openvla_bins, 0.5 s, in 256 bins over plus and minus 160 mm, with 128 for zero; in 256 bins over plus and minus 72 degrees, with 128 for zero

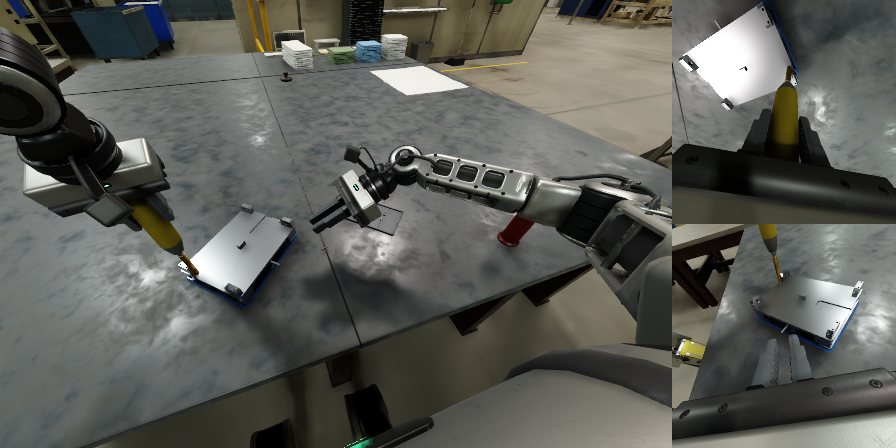R -39 -2 483, -83 53 15, -32 -69 65, 14. L -283 -10 357, -14 47 87, -88 35 -33, 34. Base. Head -18 47. Camera 458, 0 -68 -73

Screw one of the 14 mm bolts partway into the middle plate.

128 128 128 128 128 128 33 128 128 127 128 128 128 0 128 128 128 128 128
